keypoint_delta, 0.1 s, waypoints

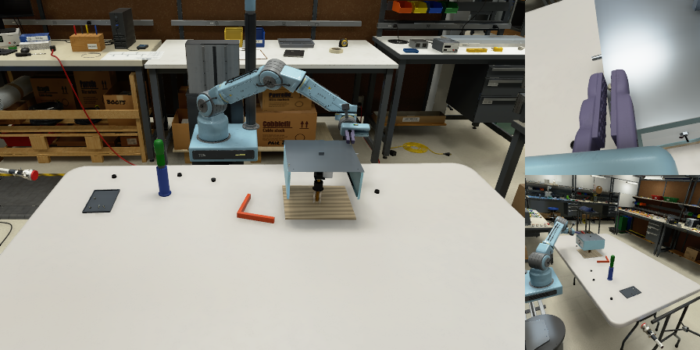R 324 601 1338, -9 19 -98, -100 0 9, 6. Base. Camera 811, 0 49 87, 100 -1 0

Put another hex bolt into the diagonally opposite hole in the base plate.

R500500500514500499486500501 B500500500
